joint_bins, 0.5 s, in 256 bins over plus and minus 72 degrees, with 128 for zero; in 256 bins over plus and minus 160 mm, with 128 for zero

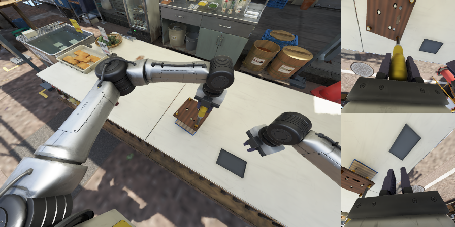R joints 85 43 -87 108 87 -91 110, 503 -184 229, 0 0 -100, -70 -71 0, 15. L joints 92 22 -83 93 90 -97 72, 537 50 305, 4 0 -100, 1 -100 0, 34. Torso joints 321. Base. Head 30 58. Camera 221 35 697, 46 27 -85, 50 -87 0

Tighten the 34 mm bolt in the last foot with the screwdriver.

130 128 129 128 130 126 128 41 112 122 158 126 113 103 126 1 119 128 128 128 128 128
